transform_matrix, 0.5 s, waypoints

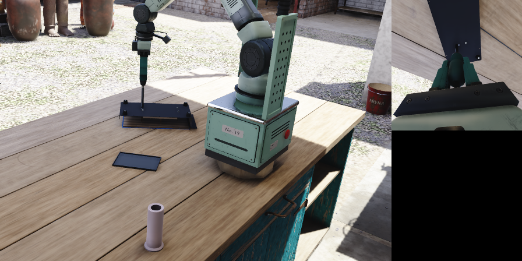R 518 -47 974, 0 0 -100, -64 77 0, 30. Camera -594 1245 1478, 50 -77 -40, -82 -57 8
matrix: -0.766 -0.643 0.000 0.518 -0.643 0.766 0.001 -0.047 0.000 0.001 -1.000 0.974; gripper: 0.030

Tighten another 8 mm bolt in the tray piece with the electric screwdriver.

matrix: -0.766 -0.642 0.001 0.517 -0.642 0.766 0.000 -0.047 -0.001 -0.001 -1.000 0.971; gripper: 0.000
